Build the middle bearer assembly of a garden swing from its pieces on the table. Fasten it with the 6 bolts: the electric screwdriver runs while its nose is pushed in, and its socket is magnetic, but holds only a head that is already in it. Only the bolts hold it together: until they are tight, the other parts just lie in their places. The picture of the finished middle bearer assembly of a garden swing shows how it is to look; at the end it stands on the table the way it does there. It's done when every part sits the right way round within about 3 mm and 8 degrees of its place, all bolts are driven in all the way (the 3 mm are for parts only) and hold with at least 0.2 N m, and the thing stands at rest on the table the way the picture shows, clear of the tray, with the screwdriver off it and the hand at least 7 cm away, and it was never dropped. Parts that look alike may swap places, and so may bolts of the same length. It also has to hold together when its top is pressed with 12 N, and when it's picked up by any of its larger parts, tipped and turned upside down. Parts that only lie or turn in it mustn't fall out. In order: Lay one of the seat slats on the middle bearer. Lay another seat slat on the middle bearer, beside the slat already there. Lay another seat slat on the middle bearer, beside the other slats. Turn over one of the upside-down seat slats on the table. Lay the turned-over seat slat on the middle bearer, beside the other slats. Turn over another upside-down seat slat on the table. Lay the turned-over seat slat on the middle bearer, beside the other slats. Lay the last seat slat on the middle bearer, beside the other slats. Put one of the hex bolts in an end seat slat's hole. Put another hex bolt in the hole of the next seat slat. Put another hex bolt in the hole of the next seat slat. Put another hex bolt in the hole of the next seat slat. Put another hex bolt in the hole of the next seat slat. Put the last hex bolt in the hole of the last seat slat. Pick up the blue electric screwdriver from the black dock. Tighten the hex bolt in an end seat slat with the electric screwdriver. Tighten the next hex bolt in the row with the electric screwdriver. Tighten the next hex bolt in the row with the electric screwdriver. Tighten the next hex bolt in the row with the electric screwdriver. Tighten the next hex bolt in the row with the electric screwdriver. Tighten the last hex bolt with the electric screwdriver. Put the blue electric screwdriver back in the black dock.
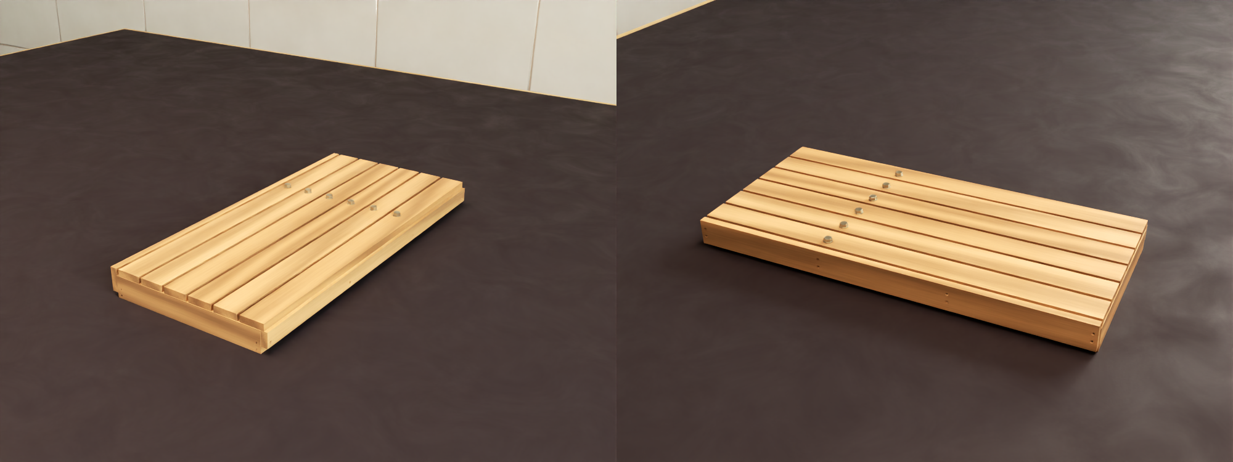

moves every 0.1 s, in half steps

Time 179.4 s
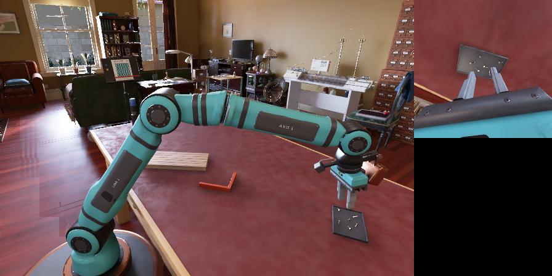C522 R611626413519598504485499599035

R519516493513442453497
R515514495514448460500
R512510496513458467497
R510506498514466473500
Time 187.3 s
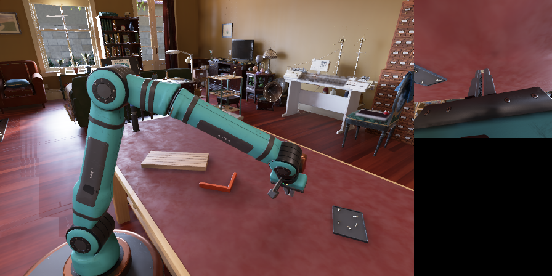C522 R573635441530585543417501556006

R389494561478502517500
R389494562480502516500
R387492561479500515500
R386494557479500515500
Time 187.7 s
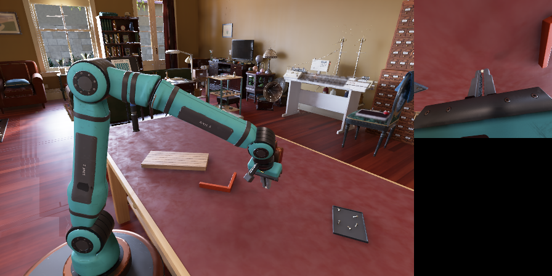C522 R554634452522593531418500557006

R386494558477500516500
R386494557477500516500
R386492560477500516500
R383492560480500517500
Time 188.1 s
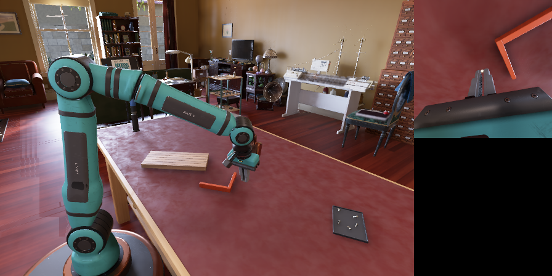C522 R534634462513598518418501557006

R383494560480502517500
R382492558480502517500
R383492560478502518500
R386492561478500518500
